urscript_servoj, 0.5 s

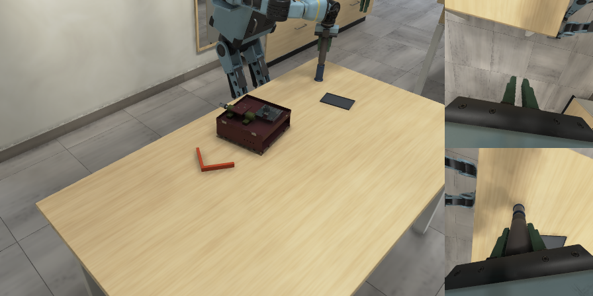R joints 110 11 -98 90 89 -82 140, 467 7 939, 1 0 -100, 87 49 1, 36. L joints 99 65 -65 106 -91 105 -52, 458 377 1047, 0 -1 -100, -100 2 0, 13. Torso joints 458. Base. Camera 1426 -1674 1768, -56 55 -62, 71 71 0
servoj([1.9179, 0.1917, -1.7127, 1.5708, 1.5616, -1.4249, 2.4439]) # right
rq_move(172) # right
servoj([1.7210, 1.1401, -1.1397, 1.8465, -1.5829, 1.8305, -0.9014]) # left
rq_move(225) # left
set_torso([0.458])
set_base([0.000, 0.000, 0.0000])

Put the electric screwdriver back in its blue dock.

servoj([1.9169, 0.1908, -1.7122, 1.5687, 1.5642, -1.4280, 2.4353]) # right
rq_move(128) # right
